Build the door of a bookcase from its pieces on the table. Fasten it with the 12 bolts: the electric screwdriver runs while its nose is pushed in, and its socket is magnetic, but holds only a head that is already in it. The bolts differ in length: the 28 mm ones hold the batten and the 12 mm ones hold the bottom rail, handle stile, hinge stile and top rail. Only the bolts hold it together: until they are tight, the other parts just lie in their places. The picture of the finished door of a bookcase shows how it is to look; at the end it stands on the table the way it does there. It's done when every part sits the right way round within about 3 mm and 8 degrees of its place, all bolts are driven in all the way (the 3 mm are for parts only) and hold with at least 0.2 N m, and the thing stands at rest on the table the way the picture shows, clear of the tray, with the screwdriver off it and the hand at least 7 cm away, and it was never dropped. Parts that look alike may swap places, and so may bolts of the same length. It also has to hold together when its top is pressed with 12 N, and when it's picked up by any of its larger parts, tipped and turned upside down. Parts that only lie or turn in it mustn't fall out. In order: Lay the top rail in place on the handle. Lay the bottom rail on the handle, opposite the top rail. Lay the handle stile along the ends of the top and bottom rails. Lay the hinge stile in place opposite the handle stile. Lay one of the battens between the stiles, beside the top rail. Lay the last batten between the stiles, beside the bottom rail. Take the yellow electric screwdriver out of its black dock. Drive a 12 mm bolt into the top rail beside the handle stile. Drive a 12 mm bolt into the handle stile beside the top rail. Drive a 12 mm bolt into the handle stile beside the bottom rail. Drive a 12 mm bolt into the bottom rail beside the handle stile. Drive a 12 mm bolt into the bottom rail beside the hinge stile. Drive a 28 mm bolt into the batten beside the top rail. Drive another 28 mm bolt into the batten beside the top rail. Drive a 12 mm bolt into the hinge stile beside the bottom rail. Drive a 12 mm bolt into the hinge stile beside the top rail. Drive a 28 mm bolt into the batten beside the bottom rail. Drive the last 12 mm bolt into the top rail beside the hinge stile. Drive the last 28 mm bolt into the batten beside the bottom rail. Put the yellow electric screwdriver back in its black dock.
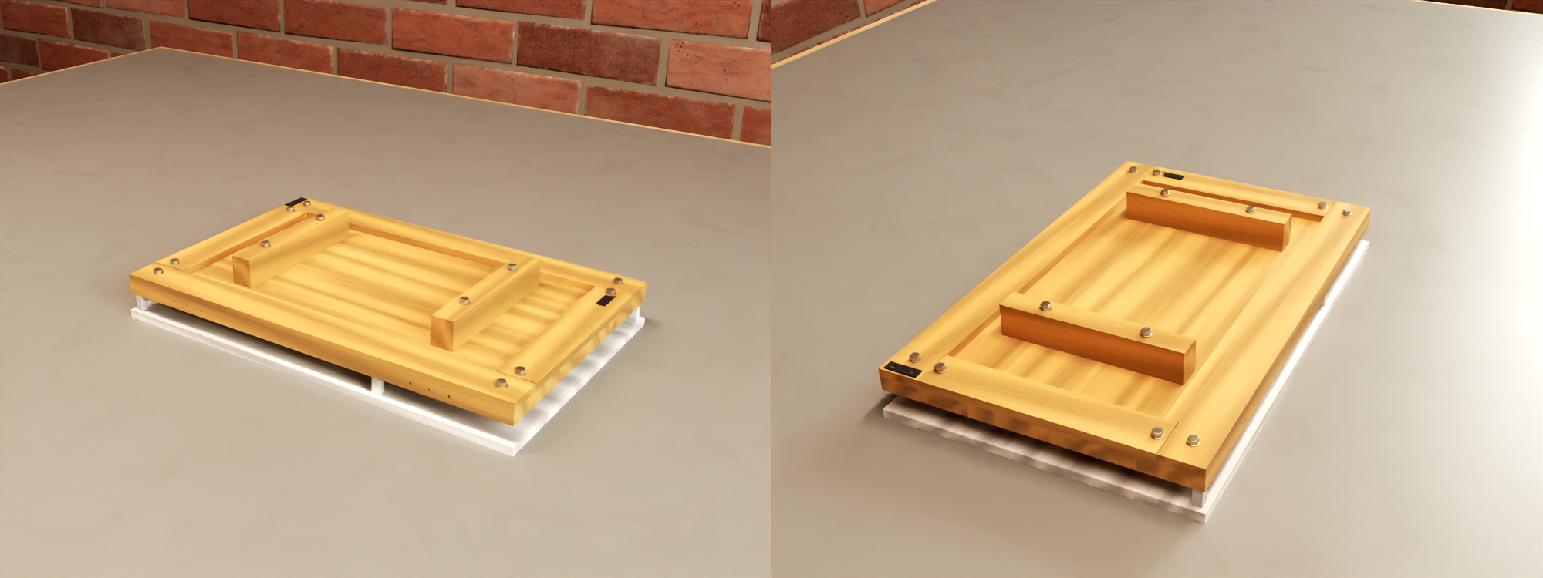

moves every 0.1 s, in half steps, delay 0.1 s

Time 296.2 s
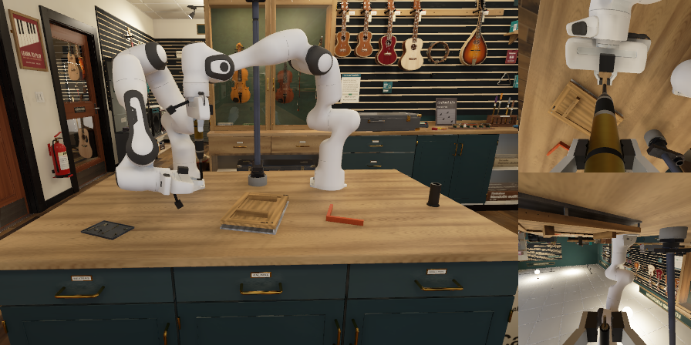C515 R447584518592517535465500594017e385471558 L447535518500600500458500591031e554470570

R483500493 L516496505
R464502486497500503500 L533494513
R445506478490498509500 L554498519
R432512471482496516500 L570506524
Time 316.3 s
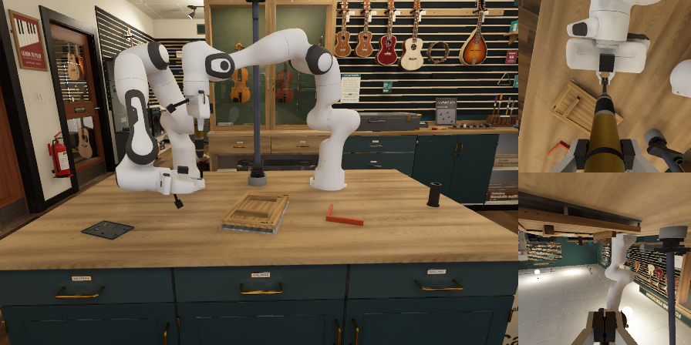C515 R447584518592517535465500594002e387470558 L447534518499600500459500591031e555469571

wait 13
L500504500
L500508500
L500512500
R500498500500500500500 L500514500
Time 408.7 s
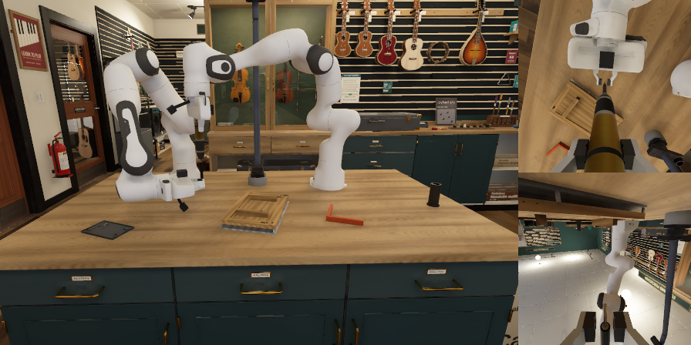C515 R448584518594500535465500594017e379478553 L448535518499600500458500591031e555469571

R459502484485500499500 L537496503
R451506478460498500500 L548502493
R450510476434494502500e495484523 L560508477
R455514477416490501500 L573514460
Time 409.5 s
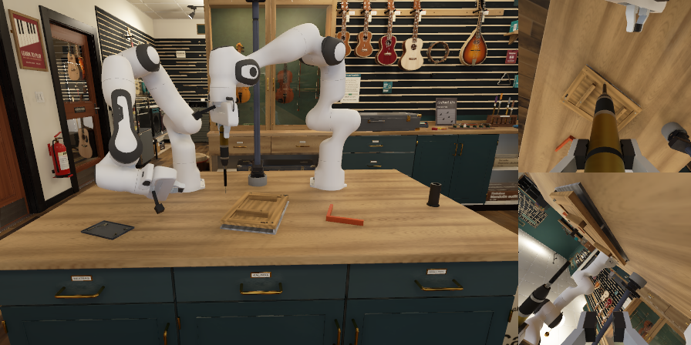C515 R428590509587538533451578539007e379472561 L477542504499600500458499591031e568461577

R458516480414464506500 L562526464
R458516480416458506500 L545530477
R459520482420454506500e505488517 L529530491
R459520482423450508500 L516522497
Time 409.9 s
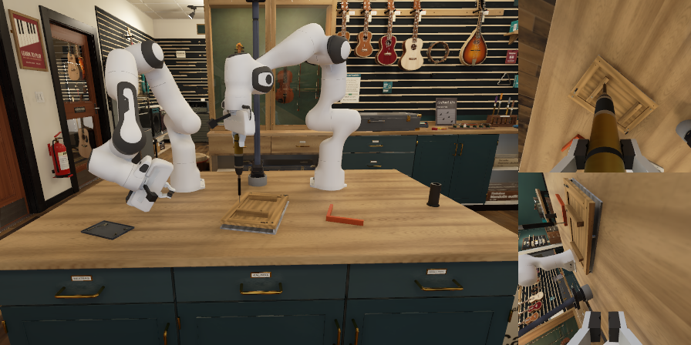C515 R420593505576558529446582478007e381469565 L486547500499600500458499591031e571460577

R459518484425444509500 L506512500
R459516482430440512500
R459516482435438512500 L500500500
R460516481437434514500
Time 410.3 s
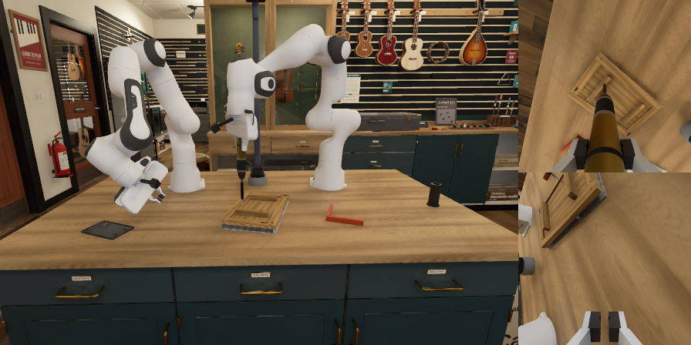C515 R411597501560577523466551421007e383466567 L486549500499600500458500591031e571460577

R459516482440430515500
R457516482447426517500
R455514483452424519500
R456512480454420521500
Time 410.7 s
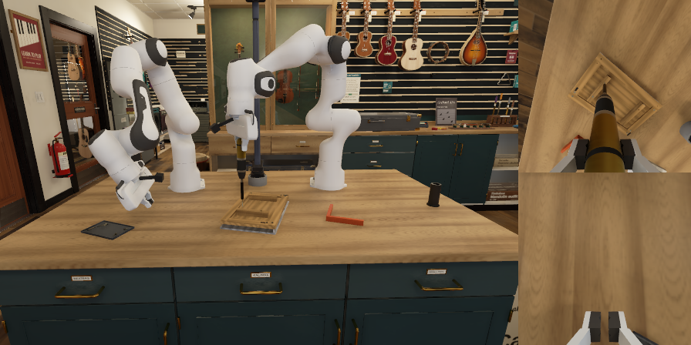C515 R401600497539591515514511402007e384465568 L486549500499600500458500591031e571460577

R456510480459418521500
R458512480465418524500
R458512480470418526500
R460516479477420526500
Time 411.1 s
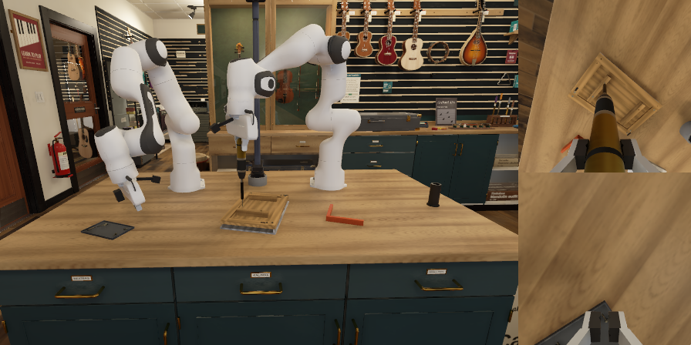C515 R391602492514599505575493434007e384466567 L486549500499600500458500591031e571460577

R465522482483430524500
R475530487489448518500
R484532495493468513500
R491528499496486508500
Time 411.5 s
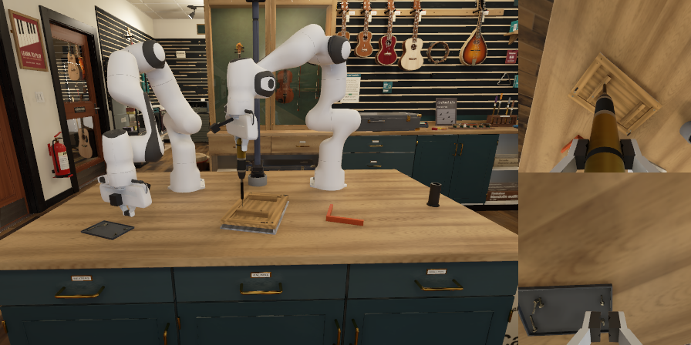C515 R386608490501600501593499463007e382469563 L486549500499600500458500591031e571460577

R496518499
R500508500
hold
R500500500
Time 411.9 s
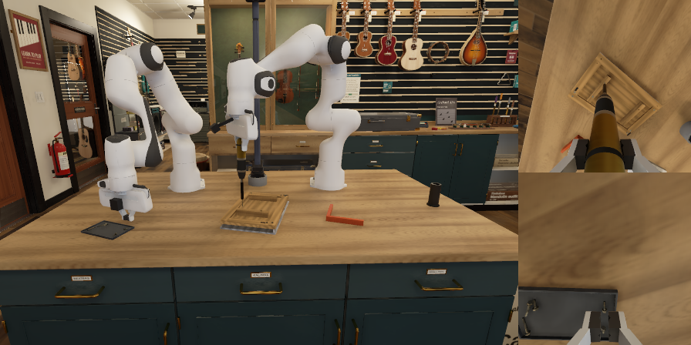C515 R386610490500600500593500464007e382470561 L486549500499600500458500591031e571460577

hold
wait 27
R500500500500500500504
R499502498500492500500 L504504501
R497504497500480500500 L509510501
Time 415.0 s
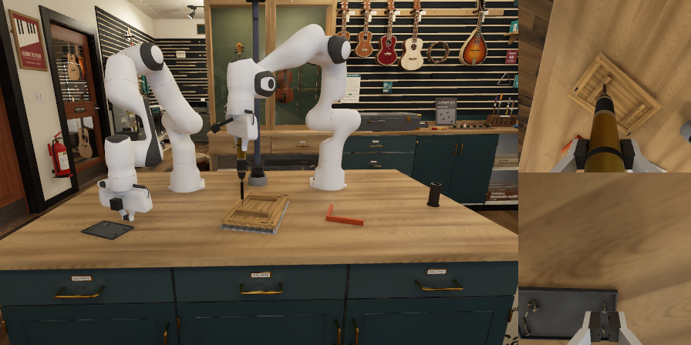C515 R386610489500600500595500468011e381471561 L487550500499600500458500591031e571460577

R496506495500472500500 L509512501
R496508493500470500500 L504508501
R498508492500470500500 L500506500
R495506491500470500500 L500504500
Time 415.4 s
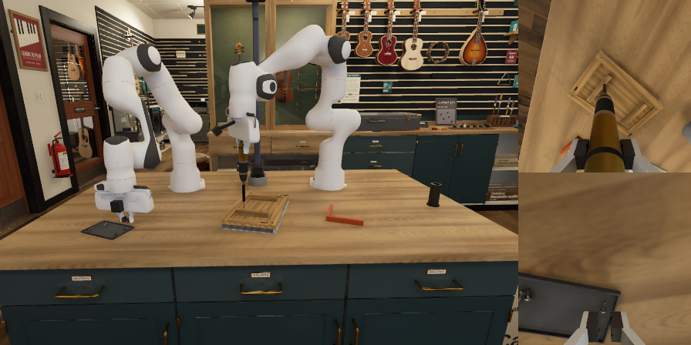C515 R385612488500600500599500488011e379473560 L488552500499600500458500591031e571460577

R495506491500470500500 L500504500
R496508493500472500500 L500502500
R498510492500472500500 L500502500
R496512493500474500500
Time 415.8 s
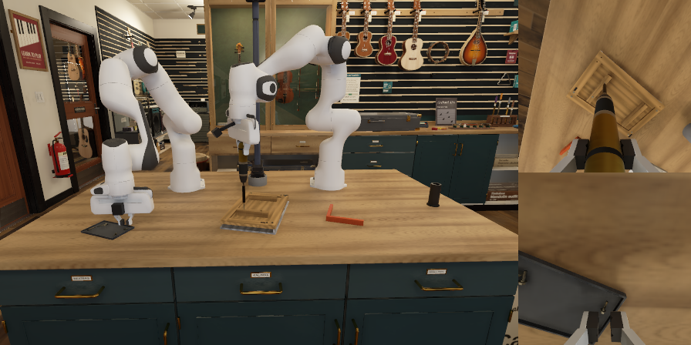C515 R384614486500600500599500513011e376475559 L488553500499600500458500591031e571460577

R497514497500482500500
R499512498
R502508499
hold
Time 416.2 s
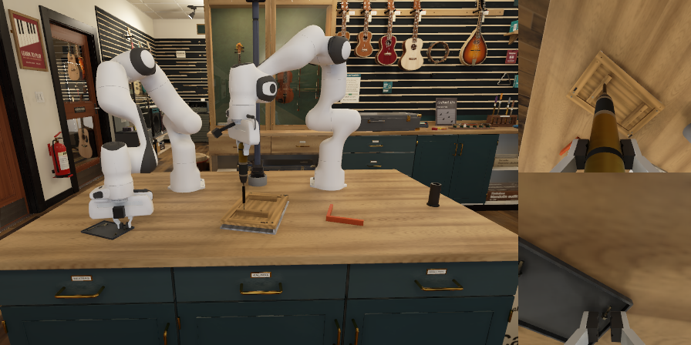C515 R384616486500600500598500518011e374477557 L488553500499600500458500591031e571460577

R496502499
R489500499
R487500498
R487500498
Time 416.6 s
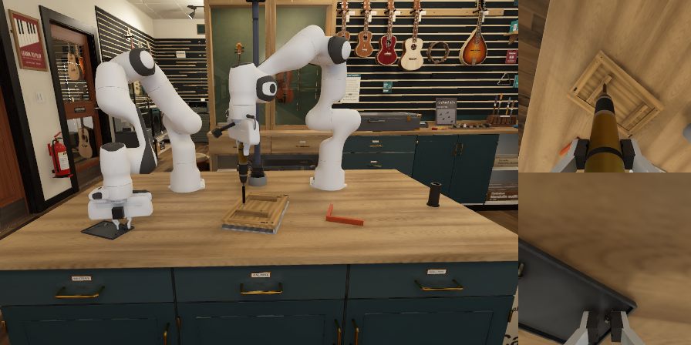C515 R382616486500600500598500518011e374477558 L488553500499600500458500591031e571460577

R487500498
R485500499
R487500498
R487500498
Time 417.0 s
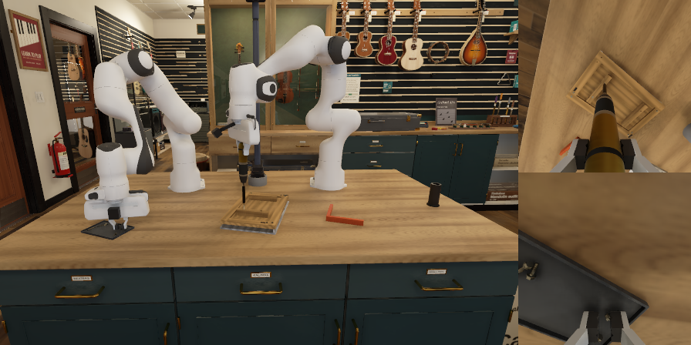C515 R379616485500600500598500518011e373478558 L488553500499600500458500591031e571460577

R491500497
hold
R502494499
R503484501
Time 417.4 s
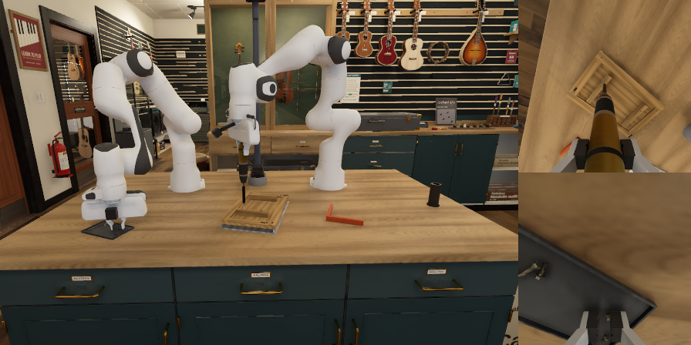C515 R378616485500600500598500518011e372478558 L488553500499600500458500591031e571460577

R507480502500512500500
R514484504500528500500
R519488507500536500500
R519488507500538500500
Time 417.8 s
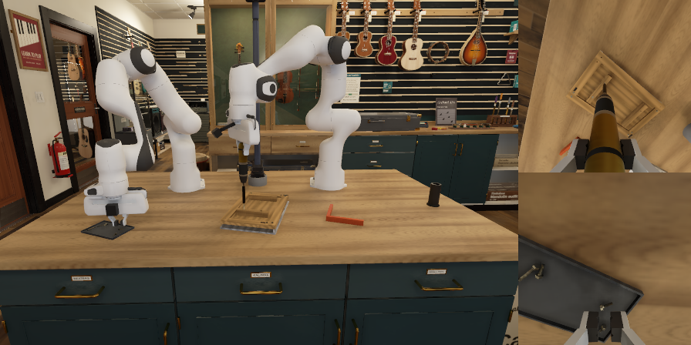C515 R381612486500600500600500497011e376474560 L488553500499600500458500591031e571460577

R519488507500538500500
R519488509500538500500
R514490506500526500500
R505496503
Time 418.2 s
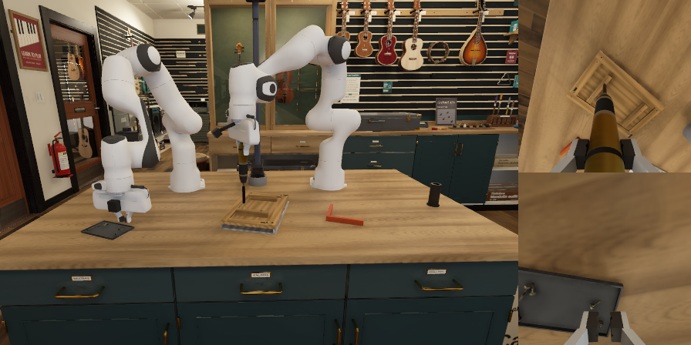C515 R384610487500600500597500475011e380471561 L488553500499600500458500591031e571460577

hold
hold
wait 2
L500502500
L500506500
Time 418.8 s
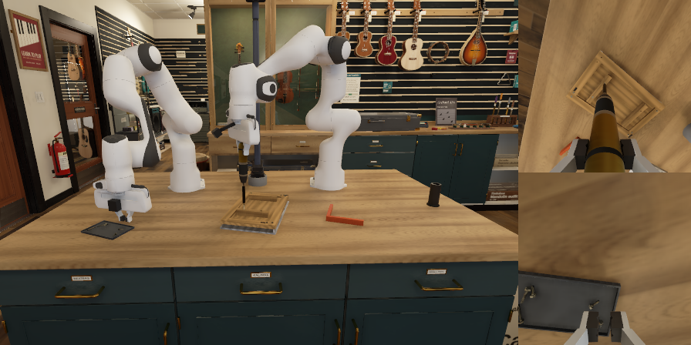C515 R384610487500600500597500475011e380471561 L488554500499600500458500591031e571460577

L500510500
L500512500
L501512502
L500512500
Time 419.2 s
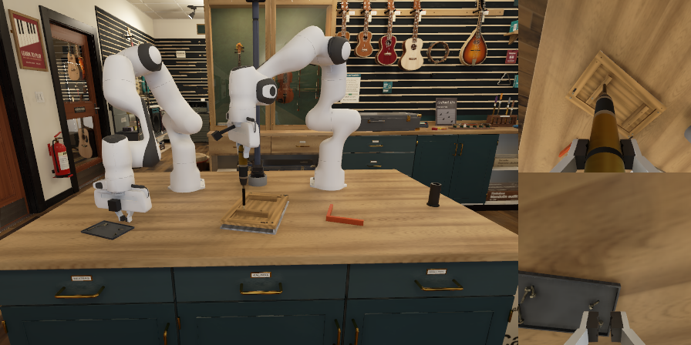C515 R384610487500600500597500475011e380471561 L488556500499600500458499591031e570461576

L500510500
L500510500
L500510500
L500512500
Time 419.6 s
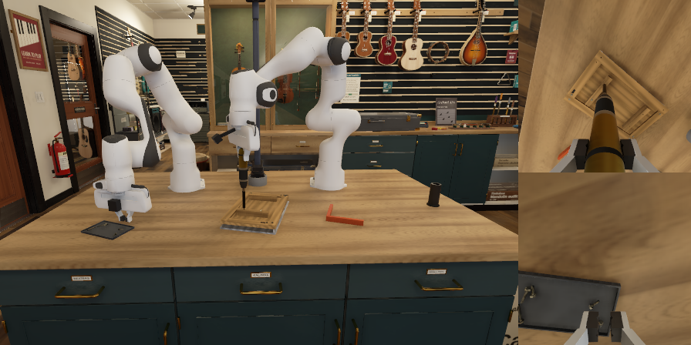C515 R384610487500600500597500475011e380471561 L488558500499600500458500591031e570461575

hold
L501510502
hold
hold
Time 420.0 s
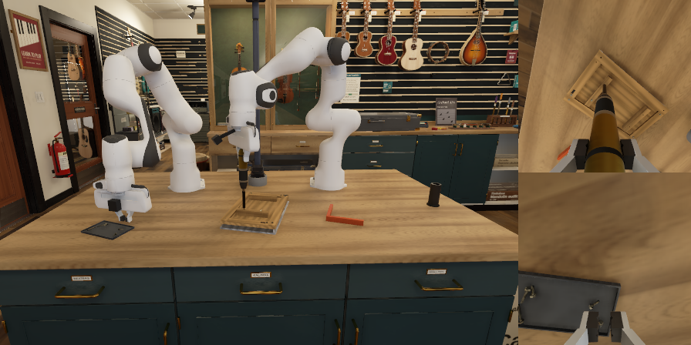C515 R384610487500600500597500475011e380471561 L488559500499600500458500591031e570461574

hold
L502510499
hold
hold
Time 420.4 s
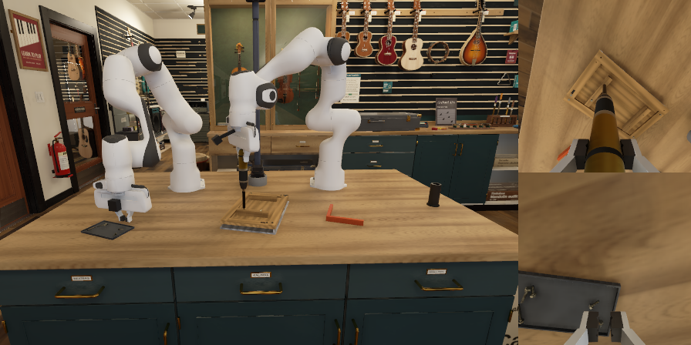C515 R384610487500600500597500475011e380471561 L488559500499600500458499591031e570461574

L501510502
hold
hold
hold
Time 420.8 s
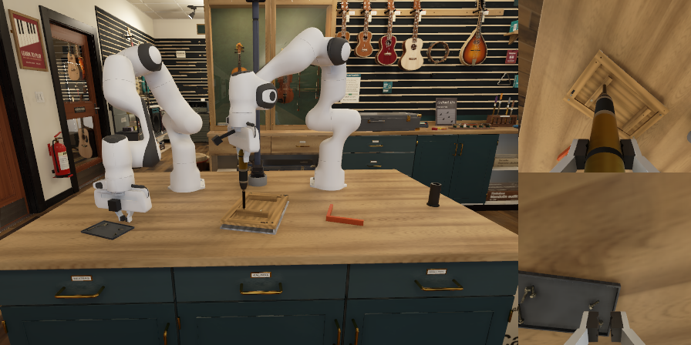C515 R384610487500600500597500475011e380471561 L488559500499600500458500591031e570461574

L502510499
hold
hold
hold
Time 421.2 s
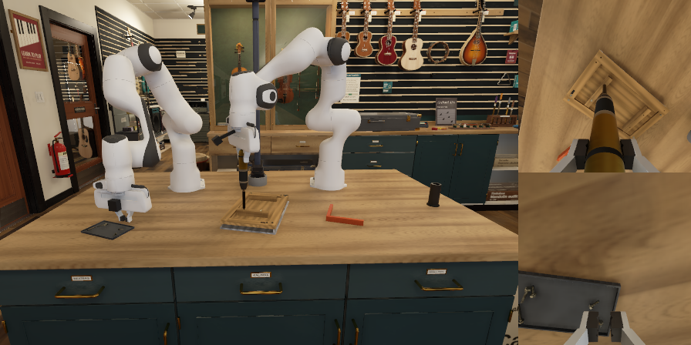C515 R384610487500600500597500475011e380471561 L488559500499600500458499591031e570462574

hold
Re489504504
hold
L501510502
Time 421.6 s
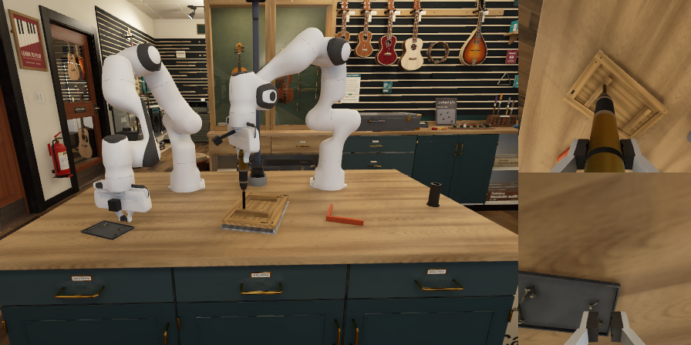C515 R384610487500600500597500475011e379472561 L488559500499600500458499591031e570462574

hold
hold
hold
hold
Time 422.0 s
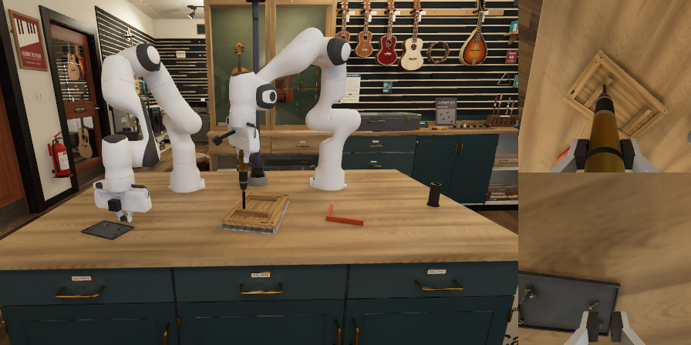C515 R384610487500600500597500475011e379472561 L488560500499600500458500591031e570462574

hold
L500510500
hold
hold
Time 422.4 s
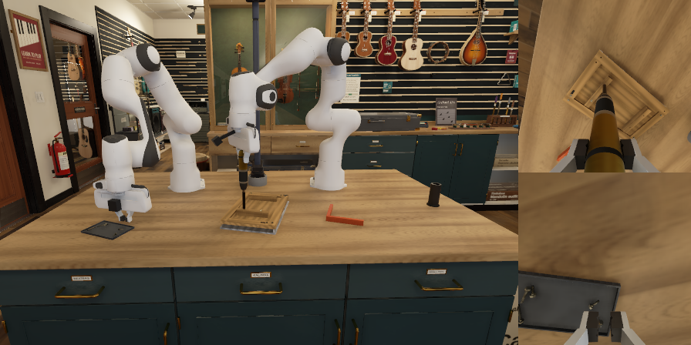C515 R384610487500600500597500475011e379472561 L488560500499600500458499591031e570462574

hold
hold
hold
hold
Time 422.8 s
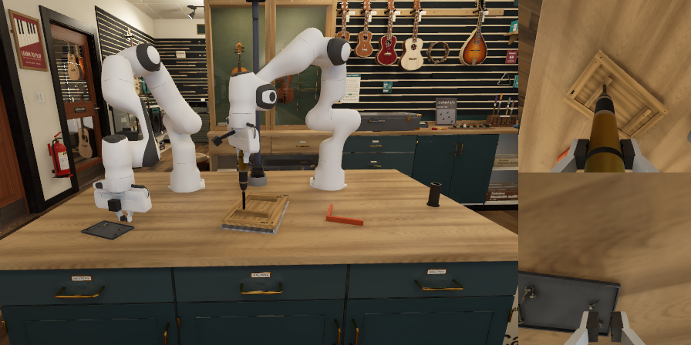C515 R384610487500600500597500475011e379472561 L488560500499600500458500591031e570462574

hold
hold
hold
R500502500500506500497
